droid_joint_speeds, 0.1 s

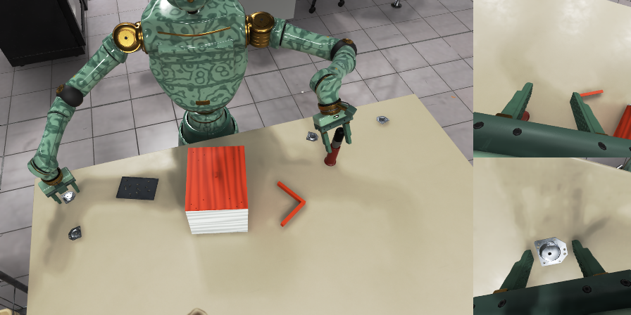R joints 45 55 -32 63 93 -102 -11, 490 -542 12, 0 0 -100, -59 80 0, 64. L joints 84 69 -59 106 98 -113 -95, 549 444 293, 46 26 -85, 33 -94 -11, 62. Torso joints 287. Base. Camera 1227 75 1219, -58 3 -82, 8 100 -2

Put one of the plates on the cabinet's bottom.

[0.00, 0.00, 0.00, 0.00, 0.00, 0.00, 0.00, 0.42, 0.00, 0.00, 0.00, 0.00, 0.00, 0.00, 0.00, 0.43, 0.000, 0.000, 0.000, 0.00]
